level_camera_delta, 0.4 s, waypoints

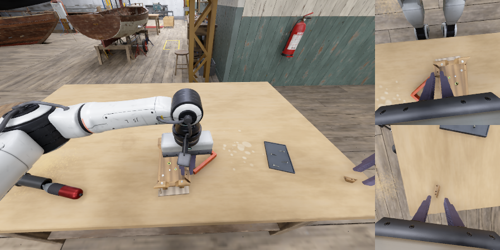R 652 473 233, 0 100 0, 24 0 97, 42. L -2 420 226, 0 100 0, -100 0 -9, 16. Base. Camera 1274, 0 68 73, 100 0 0

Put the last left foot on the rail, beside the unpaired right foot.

R492505498500507500490 L500501499500500500494 B500500500
